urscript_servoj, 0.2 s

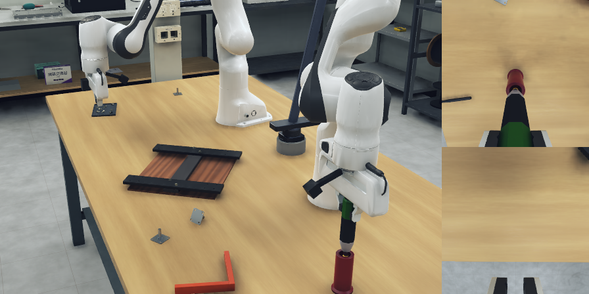R joints -8 12 14 130 -5 38 10, 590 -301 170, 0 0 -100, 0 100 0, 16. L joints -12 -12 -51 149 -13 38 -52, 271 736 200, 2 0 -100, 0 -100 0, 30. Camera 909 1616 789, -34 -86 -39, -93 38 -1
servoj([-0.1406, 0.2061, 0.2516, 2.2745, -0.0838, 0.6714, 0.1717]) # right
rq_move(204) # right
servoj([-0.2040, -0.2042, -0.8840, 2.6089, -0.2201, 0.6661, -0.9084]) # left
rq_move(161) # left

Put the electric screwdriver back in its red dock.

servoj([-0.1412, 0.2061, 0.2517, 2.2747, -0.0824, 0.6710, 0.1702]) # right
servoj([-0.1851, -0.1655, -0.9026, 2.6175, -0.1847, 0.6248, -0.9355]) # left
rq_move(253) # left
